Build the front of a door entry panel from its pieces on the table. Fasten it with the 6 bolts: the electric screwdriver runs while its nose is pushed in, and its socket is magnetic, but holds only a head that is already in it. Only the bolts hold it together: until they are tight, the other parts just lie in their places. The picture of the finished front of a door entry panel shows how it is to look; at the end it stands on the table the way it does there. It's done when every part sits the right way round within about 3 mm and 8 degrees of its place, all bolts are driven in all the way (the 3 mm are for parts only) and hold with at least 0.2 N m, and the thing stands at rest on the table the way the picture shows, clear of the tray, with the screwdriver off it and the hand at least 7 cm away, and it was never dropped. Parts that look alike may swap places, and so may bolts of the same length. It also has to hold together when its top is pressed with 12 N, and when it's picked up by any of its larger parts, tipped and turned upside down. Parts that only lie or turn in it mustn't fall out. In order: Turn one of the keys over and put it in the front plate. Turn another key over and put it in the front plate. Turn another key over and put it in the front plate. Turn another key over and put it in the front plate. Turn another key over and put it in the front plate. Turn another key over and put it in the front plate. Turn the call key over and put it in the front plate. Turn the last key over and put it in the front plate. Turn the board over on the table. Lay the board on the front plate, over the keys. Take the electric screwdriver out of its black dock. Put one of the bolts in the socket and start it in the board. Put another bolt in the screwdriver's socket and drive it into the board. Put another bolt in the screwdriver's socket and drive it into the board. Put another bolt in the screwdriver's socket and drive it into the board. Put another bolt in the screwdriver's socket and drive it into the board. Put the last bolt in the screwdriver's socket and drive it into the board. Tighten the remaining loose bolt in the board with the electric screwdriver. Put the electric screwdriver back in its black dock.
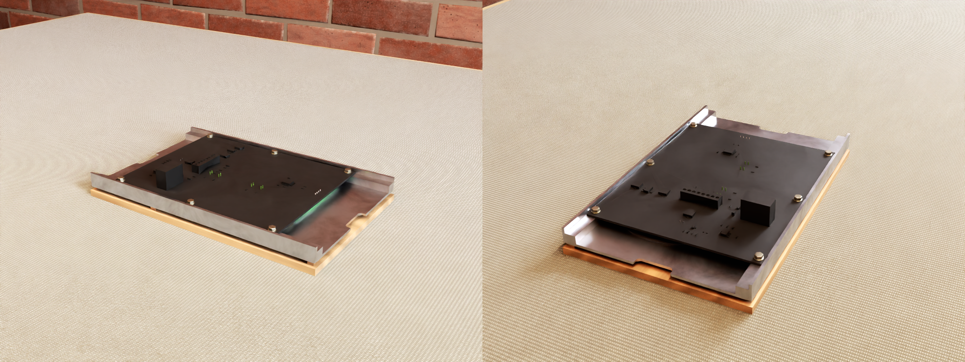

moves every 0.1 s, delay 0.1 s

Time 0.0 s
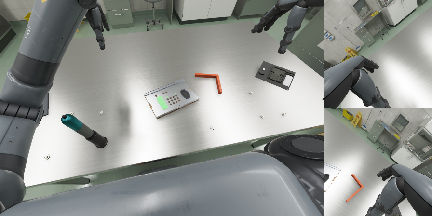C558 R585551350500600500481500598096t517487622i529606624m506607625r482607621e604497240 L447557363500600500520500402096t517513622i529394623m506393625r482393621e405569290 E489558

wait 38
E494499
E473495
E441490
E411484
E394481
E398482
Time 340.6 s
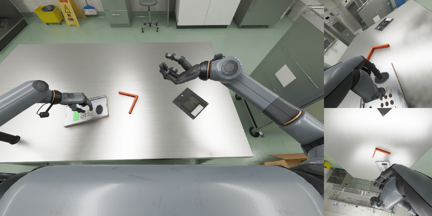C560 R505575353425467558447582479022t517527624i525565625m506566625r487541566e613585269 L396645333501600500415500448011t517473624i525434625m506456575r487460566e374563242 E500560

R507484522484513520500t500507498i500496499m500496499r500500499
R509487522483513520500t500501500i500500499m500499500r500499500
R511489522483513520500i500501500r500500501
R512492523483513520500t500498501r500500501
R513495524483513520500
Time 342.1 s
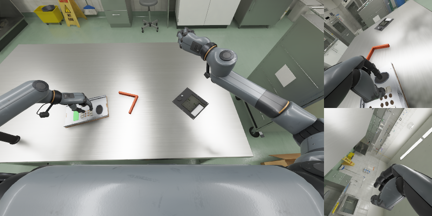C560 R530578390506519598404474511020t517528624i525565625m506565624r487540567e611580278 L396645333501600500415500448011t517473624i525434625m506456575r487460566e374563242 E500560

R517523513481514518500
R518524512481514517500
R517527510481514517500
R516529508481514517500e498498506
R516529507481515516500
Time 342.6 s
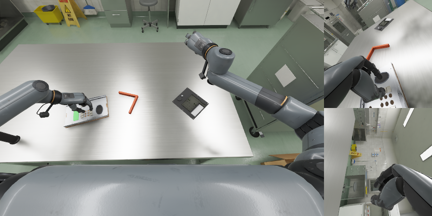C560 R540593396517557581424455547020t517528624i525565625m506565624r487540567e610578281 L396645333501600500415500448011t517473624i525434625m506456575r487460566e374563242 E500560

R516530506481515516500
R515530503481515516500
R514531500481516515500
R513531498480516514500
R512531496480516514500e496498507
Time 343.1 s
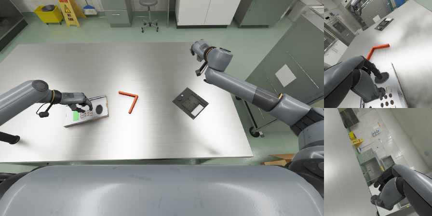C560 R548611397514586550456461581020t517528624i525565625m506565624r487540567e608579284 L396644333500600500415500448011t517473624i525434625m506456575r487460566e374563242 E500560

R510530494480516513500
R509529493479517512500
R508529492479517512500
R509528491479517511500
R509526490479517510500
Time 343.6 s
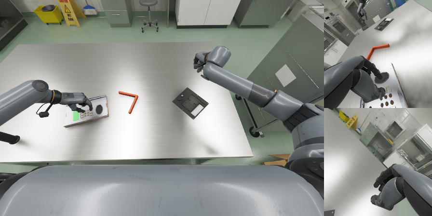C560 R553628392501600510491490599020t517528624i525565625m506565624r487540567e604580288 L396644333501600500415500448011t517473624i525434625m506456575r487460566e374563242 E500560

R508523489479517510500
R507521487478517509500
R507518486478516508500
R507515485478516508500
R506512484477516508500
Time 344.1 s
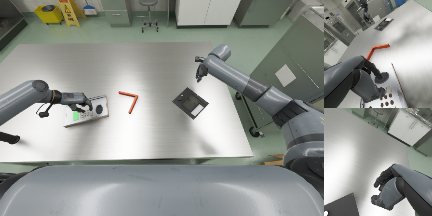C560 R557640384480594472520532593020t517528624i525565625m506565624r487540567e599581292 L396644333501600500415500448011t517473624i525434625m506456575r487460566e374563242 E500560

R507509485476516508500
R508506486477516508500
R508503486477515508500
R508500486478514508500
R507499488481512507500
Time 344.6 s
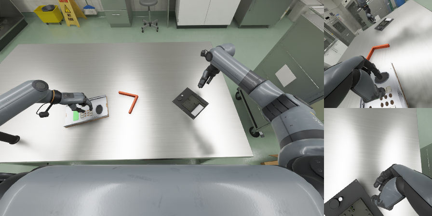C560 R560643375454570445535571561020t517528624i525565625m506565624r487540567e592580298 L396644333500600500415500448011t517473624i525434625m506456575r487460566e374563242 E500560

R507499492484510507500
R506501494487508506500
R505503496490506505500
R504506497493504504500
R503506498495503503500
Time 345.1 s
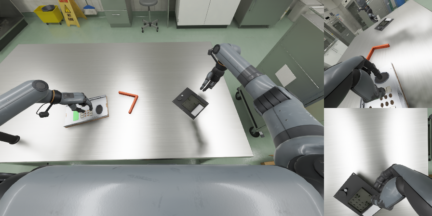C560 R562643371437547438533588533020t517528624i525565625m506565624r487540567e586578303 L396644333500600500415500448011t517473624i525434625m506456575r487460566e374563242 E500560

hold
hold
R500500500
hold
hold
hold
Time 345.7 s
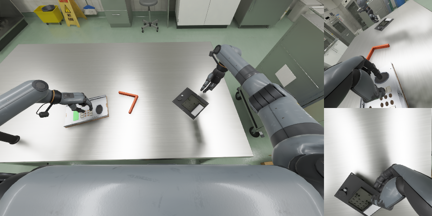C560 R563644370436545438533589531020t517528624i525565625m506565624r487540567e584578304 L396644333501600500415500448011t517473624i525434625m506456575r487460566e374563242 E500560

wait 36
R500501499
R500505498500501500500
R499510497
R498513497
R497514497
R496513496
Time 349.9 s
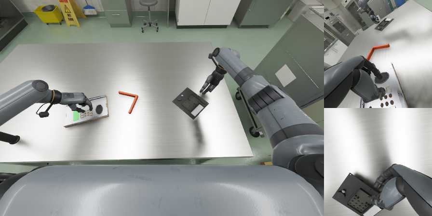C560 R562649369435545439533589531020t517528624i525565625m506565624r487540567e583580303 L396644333501600500415500448011t517473624i525434625m506456575r487460566e374563242 E500560

R496512496
R495509496
R495506496
R494505494
R493505493
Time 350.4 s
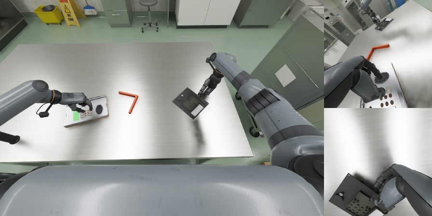C560 R560653368436547439534588532019t517528624i525565625m506563624r487540567e584583301 L396644334501600500415500448011t517473624i525434625m506456575r487460566e374563242 E500560

R494505493m500503501
R495505493e506502496
R495505493m500504501 Le499497502
R495505493
R495505493m500504500
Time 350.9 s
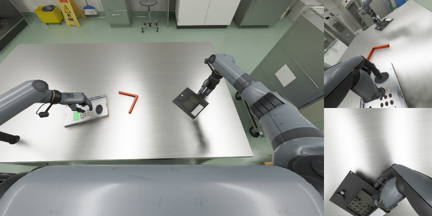C560 R558653366436548440535588533019t517528624i525565625m506563625r487540567e588583299 L396644334500600500415500448011t517473624i525434625m506456575r487460566e374561242 E500560

Rm500504500
Rm500504500
R497506495m500504501
Rm500504501
Rm500504501
hold
Rm500505501
hold
hold
hold
hold
hold
hold
hold
hold
Rm500505501
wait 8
Rm500506501
hold
hold
hold
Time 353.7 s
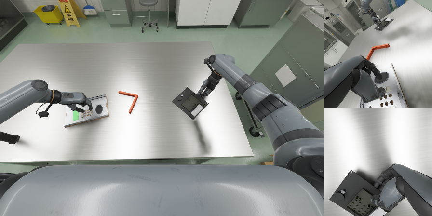C560 R558652365436548440535588533020t517528624i525565625m506565625r487540567e588583298 L396644334501600500415500448011t517473624i525434625m506456575r487460566e374561242 E500560

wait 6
Rm500505502
hold
R497506496
hold
hold
Rm500505501
hold
hold
hold
Rm500506500
R499503497499500501500t500497500i500503500m500509500
R501498499501500499500m500510500
R503497501504501496500i500503500m500510501
R503499502507501493500
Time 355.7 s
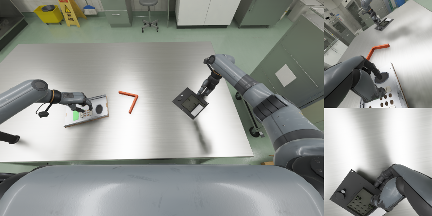C560 R558652365438551441537586534026t517526624i525568625m506569624r487540567e591584296 L396644334501600500415500448011t517473624i525434625m506456575r487460566e374561242 E500560

R501501500508500491500
R500501499508500491500
R500502499507500493500m500503501
R499503498506500495500
R498503498504500497500m500501500
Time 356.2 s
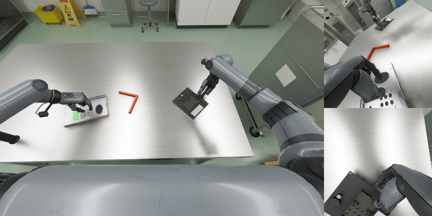C560 R558652365446567449549574546029t517525624i525569625m506572625r487540567e597585291 L396644334501600500415500448011t517473624i525434625m506456575r487460566e374561242 E500560

R498503498m500500501
Rm500499500
R498503499499500500500
hold
Rm500500501
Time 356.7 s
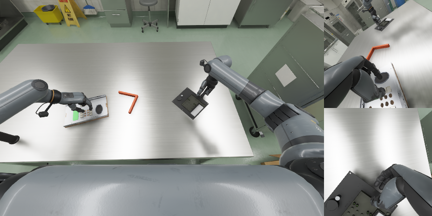C560 R558653365448570451551571548027t517525624i525569625m506570624r487540567e597585290 L396644333501600500415500448011t517473624i525434625m506456575r487460566e374561242 E500560

hold
hold
hold
Rm500501500
hold
hold
Rm500501500
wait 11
Rm500502501
hold
hold
Rm500502500
hold
hold
hold
hold
hold
hold
hold
hold
hold
hold
Rm500502501
hold
hold
hold
hold
hold
hold
R499500499
R498500497500500500500
R497500496501500499500
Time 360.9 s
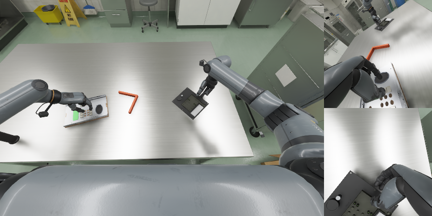C560 R557653364448570451552571548027t517525624i525569625m506569625r487540567e597585290 L396644333501600500415500448011t517473624i525434625m506456575r487460566e374561242 E500560

R497500495
R496500495
R496500496
R496499497
R497499497
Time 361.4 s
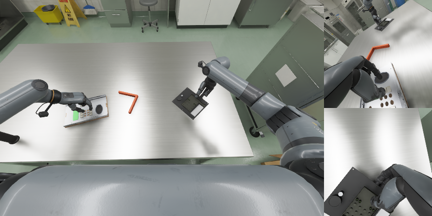C560 R555653362449571452552571548028t517525624i525569625m506570625r487540567e598586288 L396644333501600500415500448011t517473624i525434625m506456575r487460566e374561242 E500560

Rm500499500
R499500498
R498500498m500499499
hold
hold
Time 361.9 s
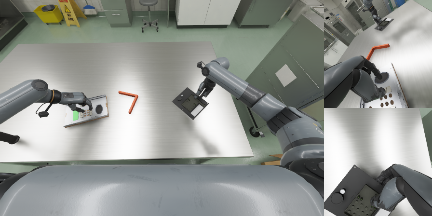C560 R554653361448571452552571548027t517525624i525569625m506569624r487540567e599586288 L396644333501600500415500448011t517473624i525434625m506456575r487460566e374561242 E500560

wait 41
R500499500
R500497500
R500495500
R500493500
R499491499
R498488498t500501500i500499500
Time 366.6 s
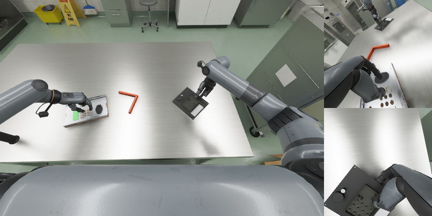C560 R554651361449571452552571548027t517525624i526569625m506569624r487540567e600585288 L396644333501600500415500448011t517473624i525434625m506456575r487460566e374561242 E500560

R497487497t500502500
R497486497t501506498i500497499m500498499r500500499
R497487497t501510498i500495499m500496499r500500497
R497487497t501511497i500494499m500495499
R497488497499500501500t500506498i500497499m500497499r500500497
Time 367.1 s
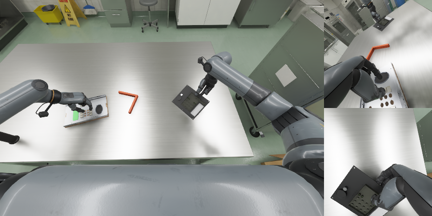C560 R553644360449571452552571548017t518533622i525565624m506566623r487541565e602584287 L396644333501600500415500448011t517473624i525434625m506456575r487460566e374561242 E500560

R496488497t500504499i500497499m500498499r500500497
R497490497499500501500t500499500i500499500m500501500r500500497
R497492496499500501500t500501500i500499500m500499500r500500497
R498494497499500501500t500499500i500501500m500500501r500500497
R498495498499500501500t500501500i500499500m500499500
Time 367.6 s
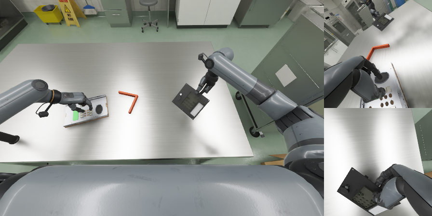C560 R551638358447569451551572547010t518537621i525563624m506564623r487541560e603583287 L396644333501600500415500448011t517473624i525434625m506456575r487460566e374561242 E500560

R498496499t500502500r500501498
Rt500504499i500496499m500497499r500501498
R500499500t500504499i500496499m500496499
R500499500t500503499i500496499r500501499
Rt500502500i500497500m500498500
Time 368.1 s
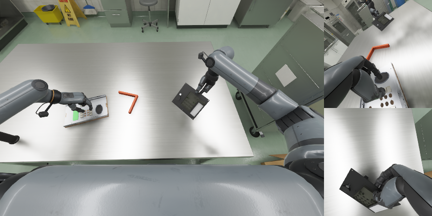C560 R550637358447569450550573546003t518541620i525560623m506561622r487542557e603583287 L396644333501600500415500448011t517473624i525434625m506456575r487460566e374561242 E500560

Rt500502500
Ri500498500m500499500r500501500
Rt500502500i500497500m500498500
Rt500503500
Ri500497499m500498500
Rt500504499i500496499m500497500
Rt501504499
Rt501505498m500497499
Ri500496499m500497499
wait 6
Rt501506498
hold
hold
Ri500496499m500497499
hold
hold
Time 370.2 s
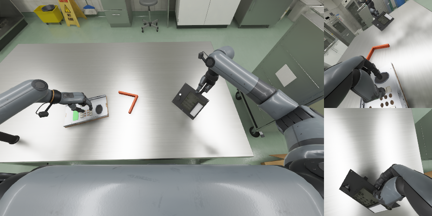C560 R550637358447569450550573546000t518543621i524557624m506557623r486543557e603583287 L396644333501600500415500448011t517473624i525434625m506456575r487460566e373561242 E500560

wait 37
Rm500496498
hold
hold
Rm500497499
hold
hold
hold
hold
hold
hold
hold
hold
hold
hold
hold
hold
hold
hold
hold
hold
hold
hold
hold
hold
hold
hold
hold
hold
hold
hold
hold
R498499500500499500500
R494497502501496499500
R489495505502493498500
R484493506504491497500e492494512
R480492506505489496500t501507498
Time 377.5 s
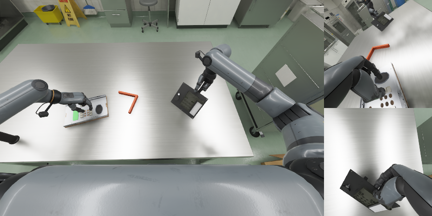C560 R546635359454571448548570553000t518543621i524557624m506557623r486543557e600582290 L396644333500600500415500448011t517473624i525434625m506456575r487460566e373561242 E500560

R477491506506487496500
R475491506506485496500
R474491506506485496500i500495498m500496498
R475492505506485496500
R476493504506485497500
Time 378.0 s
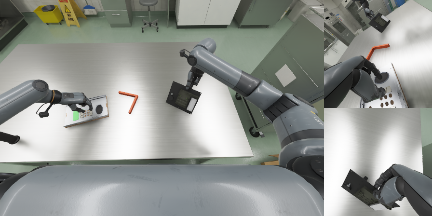C560 R534631362474580446536560572000t518543622i524557624m506557623r486543557e593580297 L396644333501600500415500448011t517473624i525434625m506456575r487460566e374562242 E500560

R476493503507484498500i500496499
R477493502507484498500t501508497
R477493500507485498500
R477494499506485499500i500495498
R478494500506484499500
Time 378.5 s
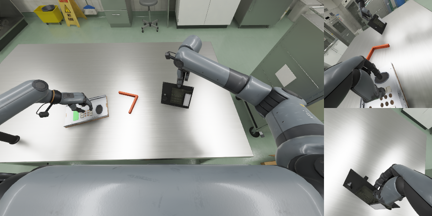C560 R522628363492587452514549586000t518543622i524557624m506557623r486543557e588578301 L396644333501600500415500448011t517473624i525434625m506456575r487460566e374562242 E500560

R480494499507484500500
R481494498507485500500m500496499
R482495497507485501500
R482495496506484501500
R484495495506484501500e500496502
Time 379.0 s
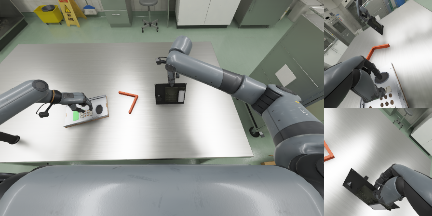C560 R512625363505593463487537592000t518543622i524557624m506557624r486543557e585578303 L396644333501600500415500448011t517473624i525434625m506456575r487460566e374562242 E500560

R485496495507485502500
R486495496507485502500i500495499
R487496495506484502500
R488497496506484503500
R490498496506485504500
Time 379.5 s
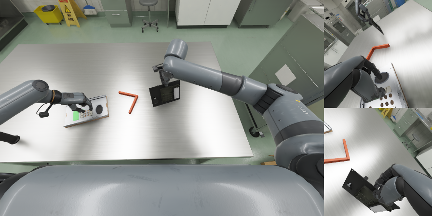C560 R504624361511597479456524587000t518543622i524557625m506557624r486543557e587577303 L396644333501600500415500448011t517473624i525434625m506456575r487460566e374562242 E500560

R491497495506485504500
R492497495506485504500
R493498496506485504500
R494498496505484505500
R495498496505484505500
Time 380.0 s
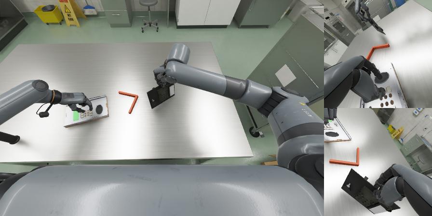C560 R499622359507599492431511572000t518543622i524557625m506556624r486543557e591578300 L396644333501600500415500448011t517473624i525434625m506456575r487460566e374562242 E500560

R497498496505485506500t501509497
R499499498505486507500
R499500498505486507500i500494498
R500500499505485507500m500496498
R501501500505485508500
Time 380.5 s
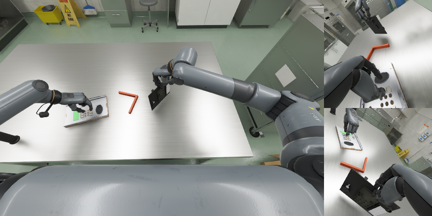C560 R498622358495600503413495550000t518543622i524557625m506557624r486543557e596578297 L396644333501600500415500448011t517473624i525434625m506456575r487460566e374562242 E500560

R503501501504486509500
R505502500504487510500
R507503501504487510500
R509504502504489511500e509497494
R510506502503492511500
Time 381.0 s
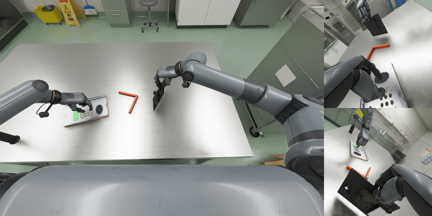C560 R500624359478597507407477529000t518544622i524557625m506556624r486543557e601577293 L396644333501600500415500448011t517473624i525434625m506456575r487460566e374562242 E500560

R510506500503494510500
R509505500502496509500
R507504499502498507500
R504502500501499504500
hold
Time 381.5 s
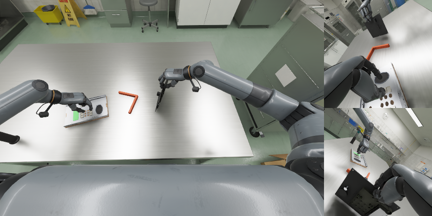C560 R504626359463593509410462522000t518544622i524557625m506556624r486543557e604580288 L396644333501600500415500448011t517473624i525434625m506456575r487460566e373562242 E500560

hold
hold
R500499499
hold
hold
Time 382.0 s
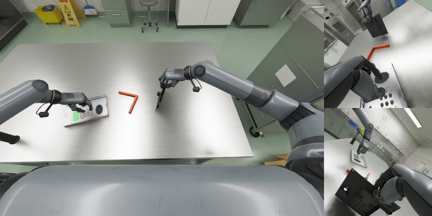C560 R504626359463593508410462522000t518544622i524557625m506556624r486543557e604580288 L396644333501600500415500448011t517473624i525434625m506456575r487460566e374562242 E500560

hold
hold
hold
hold
hold
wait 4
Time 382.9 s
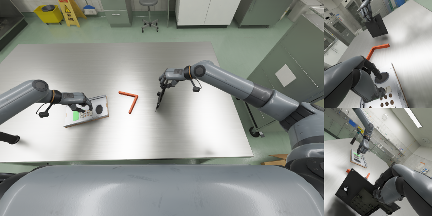C560 R504626359463593508410462522000t518544622i524557625m506556624r486543557e604580288 L396644333501600500415500448011t517473624i525434625m506456575r487460566e374562242 E500560

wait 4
Rm500496499
hold
hold
Rt501509496m500496498
hold
hold
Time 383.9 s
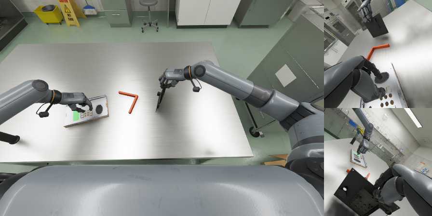C560 R504626359463593508410462522000t518544621i524557625m506556624r486543557e604580288 L396644333501600500415500448011t517473624i525434625m506456575r487460566e374562242 E500560

Rt501509497
hold
hold
hold
hold
hold
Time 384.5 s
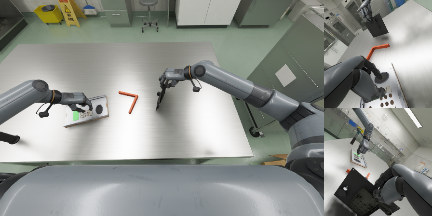C560 R504626359463593508410462522000t518544622i524557625m506556624r486543557e604580288 L396644333501600500415500448011t517473624i525434625m506456575r487460566e374562242 E500560

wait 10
R500500500t501508497i500495498
R500499500t500503499i500498499m500498499
R501498499t500499500i500501500m500501500
R501499499t500499500i500501500
R501502500t500499500i500501500m500501500
R502504500m500501500
R503504499500500502500m500500499
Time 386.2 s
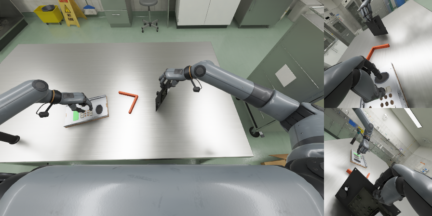C560 R504626359463593508410462522000t518542622i525559625m506558624r486543557e604580287 L396644333501600500415500448011t517473624i525434625m506456575r487460566e374562242 E500560

R507505497501500504500m500499500
R511505496502500506500
R515505495502500508500
R517506495502500510500
R518509495503500511500t500499500
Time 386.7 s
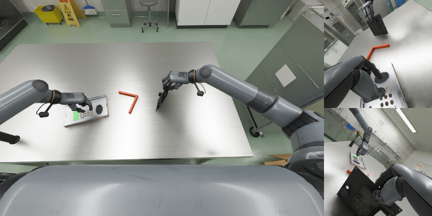C560 R509628357454588511415452521000t518542622i525560625m506557624r486543557e607585280 L396644334501600500415500448011t517473624i525434625m506456575r487460566e374562242 E500560

R517511495503500511500
R516513495503500511500t499498500
R516514496502500511500
R515516496502500511500t498496501i500498499
R514517497502500511500t497494501i500500499m500502499
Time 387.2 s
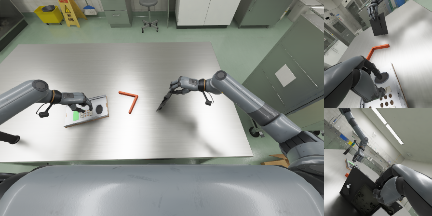C560 R518633355436576515426435518000t520545620i525561625m506558624r486543557e605596268 L396644334501600500415500448011t517473624i525434625m506456575r487460566e373562243 E500560

R513519498502500508500t497490502i500502499m500504499e491514491
R511518499501500505500t497491502m500504500
R509515498
R508514496i500500501m500500501
R507515496t500501500
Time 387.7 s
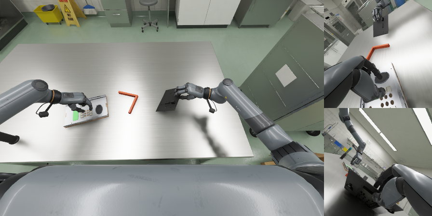C560 R524642352429568517434427516012t516534623i525563624m506562624r486543557e601600264 L396644333501600500415500448011t517473624i525434625m506456575r487460566e374561242 E500560

R507517498t501502500
R506517498t501503500
R505516498t501503500
R503513498t501503499
R502510499t501503499
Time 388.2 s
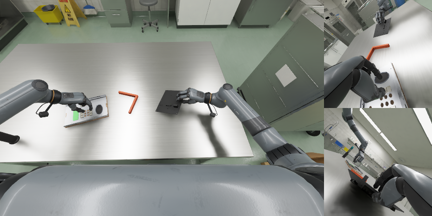C560 R527650351429568517434427516009t517536623i525562625m506561625r486543557e599603264 L396644333501600500415500448011t517473624i525434625m506456575r487460566e374561242 E500560

R502508500
R502507500t501502499
R501504500
hold
hold
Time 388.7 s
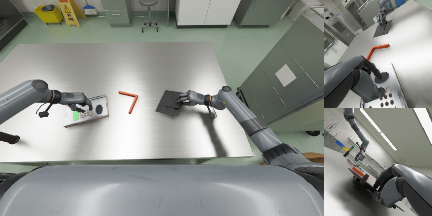C560 R528653351429568517434427516006t518539621i525562625m506561625r486543557e597604264 L396644333501600500415500448011t517473624i525434625m506456575r487460566e374561242 E500560

hold
hold
hold
hold
Rt500500501
hold
hold
hold
hold
Rt499500500
hold
hold
Rt500500499
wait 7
Rt501500500
hold
hold
hold
hold
hold
hold
Rt500501500
hold
hold
hold
Rt499501500
